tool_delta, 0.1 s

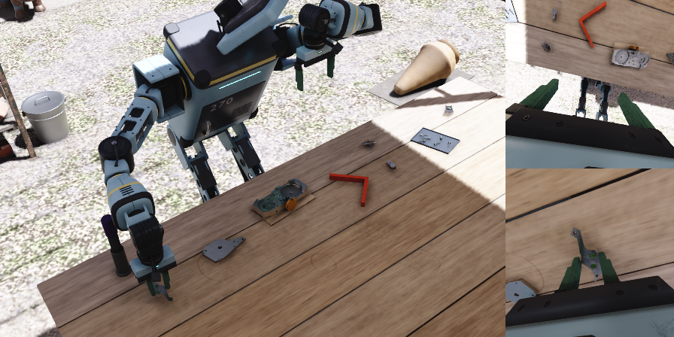R -361 1236 1065, -1 100 0, -87 -1 -50, 33. L 121 929 1607, 0 100 0, -82 0 -57, 110. Base. Camera 1288, -5 62 78, 100 8 0

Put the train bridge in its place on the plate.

R490468481500500505467 L500500500 B500500500
